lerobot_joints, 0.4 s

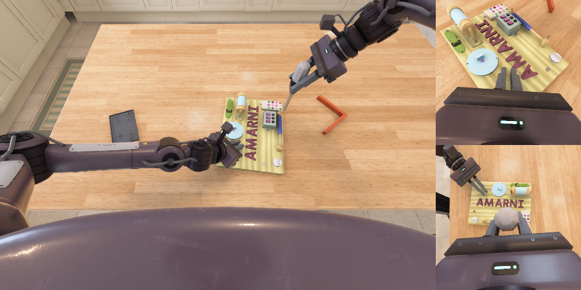R joints 105 54 -110 83 -63 39 36, 552 -229 217, 0 57 -82, 100 0 0, 34. L joints 52 36 -98 109 -5 -36 -114, 436 -74 37, 49 -59 -64, -77 -64 0, 9. Torso joints 707. Base. Head 0 62. Camera 121 -1 639, 46 0 -89, 0 -100 0
{"right_j1.pos": 104.6, "right_j2.pos": 54.5, "right_j3.pos": -109.6, "right_j4.pos": 83.0, "right_j5.pos": -63.1, "right_j6.pos": 38.9, "right_j7.pos": 36.2, "right_grip.pos": 31, "left_j1.pos": 51.8, "left_j2.pos": 36.0, "left_j3.pos": -97.5, "left_j4.pos": 109.4, "left_j5.pos": -5.1, "left_j6.pos": -36.1, "left_j7.pos": -114.0, "left_grip.pos": 8, "t1.pos": 707.1, "forward.pos": 0.0, "left.pos": 0.0, "turn_left.pos": 0.0, "pan.pos": -0.1, "tilt.pos": 62.0}

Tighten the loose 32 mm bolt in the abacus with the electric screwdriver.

{"right_j1.pos": 104.1, "right_j2.pos": 67.6, "right_j3.pos": -106.7, "right_j4.pos": 102.7, "right_j5.pos": -62.4, "right_j6.pos": 32.0, "right_j7.pos": 41.9, "right_grip.pos": 0, "left_j1.pos": 51.8, "left_j2.pos": 35.9, "left_j3.pos": -97.5, "left_j4.pos": 109.3, "left_j5.pos": -5.1, "left_j6.pos": -36.0, "left_j7.pos": -113.9, "left_grip.pos": 9, "t1.pos": 707.2, "forward.pos": 0.0, "left.pos": 0.1, "turn_left.pos": 0.0, "pan.pos": 0.0, "tilt.pos": 61.9}
